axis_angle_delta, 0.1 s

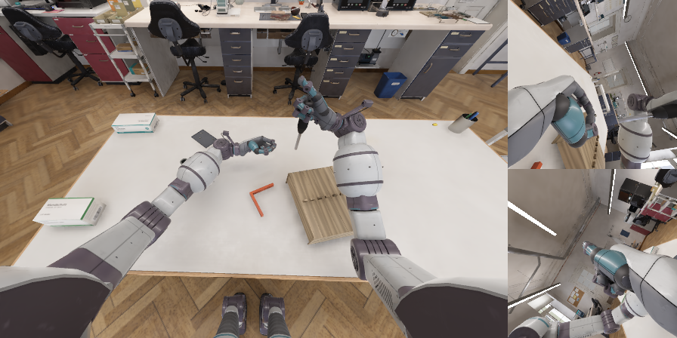R 545 -114 455, -71 66 25, 70 69 19, 0, tips 86 116 98, 31 46 91, 7 37 75. L 651 -80 185, -57 -80 16, -78 60 19, 0, tips 24 -50 133, 28 -65 135, 9 -56 78. Base. Camera 123 2 763, 59 1 -81, 2 -100 0

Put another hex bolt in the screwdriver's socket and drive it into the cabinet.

right position: 0.3 0.3 1.2; rotation: 0.46 0.78 -0.43 1.4; thumb: -0.3 0.2 0.1; index: 0.0 0.1 -0.5; middle: 0.1 0.4 -0.3
left position: -2.6 -4.5 1.7; rotation: -0.87 0.03 -0.49 9.8; thumb: 0.1 -0.3 -0.2; index: 0.0 0.2 -0.1; middle: 0.0 0.0 0.0
base: 0.0 0.0 0.0
